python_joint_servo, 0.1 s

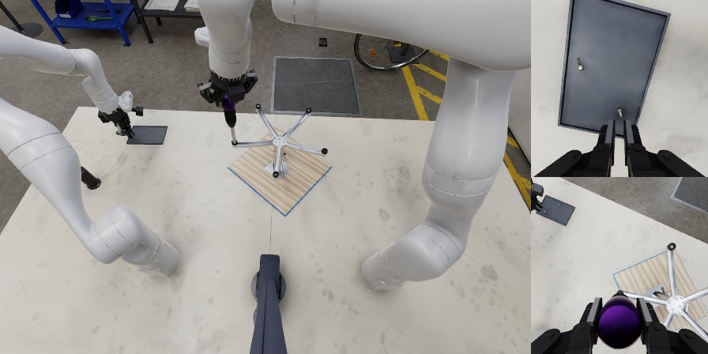R joints 37 24 -38 73 30 72 130, 384 124 1137, 33 18 -93, 44 -90 -2, 36. L joints -44 51 -28 86 28 50 81, 532 580 807, 0 0 -100, -96 -26 0, 9. Camera -93 4 1570, 51 3 -86, 6 -100 0
right.servo_j([0.646, 0.415, -0.663, 1.273, 0.532, 1.261, 2.273])
right.gripper.move(0.036)
left.servo_j([-0.766, 0.884, -0.485, 1.505, 0.488, 0.872, 1.417])
left.gripper.move(0.009)

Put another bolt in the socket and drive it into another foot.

right.servo_j([0.648, 0.419, -0.661, 1.278, 0.535, 1.257, 2.271])
right.gripper.move(0.027)
left.gripper.move(0.010)
